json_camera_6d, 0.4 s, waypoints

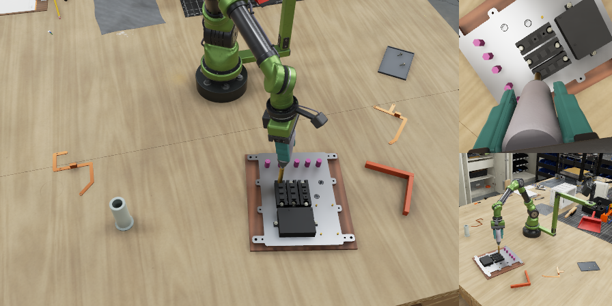R 138 -10 1076, 16 65 75, -34 75 -57, 40. Camera 1033, 0 -61 -79
{"arm": {"position": [0.138, -0.010, 1.076], "rotation": [0.928, 0.160, -0.337, -0.338, 0.746, -0.574], "gripper": 0.040}}

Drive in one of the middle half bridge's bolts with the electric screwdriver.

{"arm": {"position": [0.139, -0.009, 1.078], "rotation": [0.928, 0.160, -0.336, -0.337, 0.746, -0.574], "gripper": 0.030}}
